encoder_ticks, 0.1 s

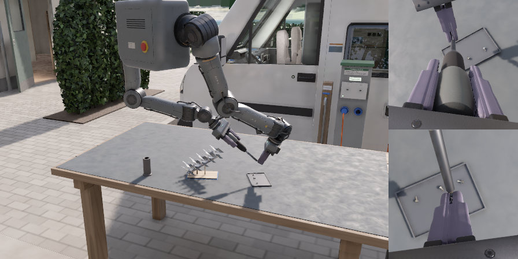R joints 21 -4 33 50 -25 -89 49, 444 -250 95, -22 40 -89, 79 61 8, 2. L joints -3 4 -54 88 5 -35 149, 359 -151 194, 49 -56 -67, -87 -30 -39, 37. Torso joints 665. Base. Camera -932 -1284 820, 63 71 -31, 74 -67 -1
2283,2004,2425,2622,1761,1037,2605,2,2015,2096,1433,3052,2108,1650,3745,37,665,0,0,2048

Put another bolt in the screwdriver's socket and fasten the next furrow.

2284,2005,2426,2620,1760,1036,2604,0,1978,2063,1484,3049,2097,1654,3767,0,666,0,0,2048
